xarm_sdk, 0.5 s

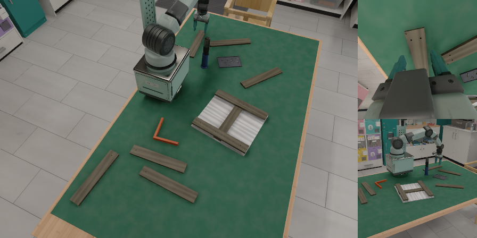R 8 542 57, 0 -7 -100, 100 7 0, 66. Camera 463 -848 1108, -23 51 -83, 91 41 0
arm.set_servo_cartesian([8.2, 541.8, 56.8, -179.8, 4.0, 94.1])
arm.set_gripper_position(597)

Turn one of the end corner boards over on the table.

arm.set_servo_cartesian([5.5, 599.4, 24.3, -179.6, 0.2, 94.1])
